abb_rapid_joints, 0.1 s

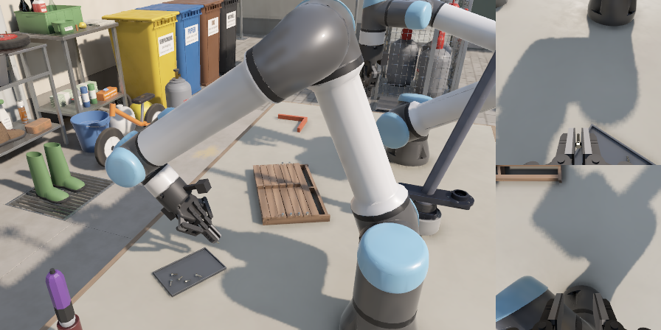R joints -18 -56 131 75 90 -44, 219 -331 1023, -1 0 -100, 45 -89 0, 30. L joints -6 24 101 81 92 -2, 469 335 844, -69 -3 -72, -5 100 0, 6. Camera 72 1046 1454, 34 -82 -47, -93 -38 -2
T_ROB_R: MoveAbsJ [-17.9,-56.2,130.9,74.6,90.1,-44.4], vmax, fine, tool0;
T_ROB_R: g_MoveTo 30.0;
T_ROB_L: MoveAbsJ [-5.7,23.9,101.2,81.3,92.1,-2.1], vmax, fine, tool0;
T_ROB_L: g_MoveTo 6.1;

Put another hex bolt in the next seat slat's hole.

T_ROB_R: MoveAbsJ [-18.1,-56.3,130.9,74.6,90.0,-44.6], vmax, fine, tool0;
T_ROB_L: MoveAbsJ [-2.3,19.1,106.0,88.0,93.9,-4.6], vmax, fine, tool0;
T_ROB_L: g_MoveTo 0.3;
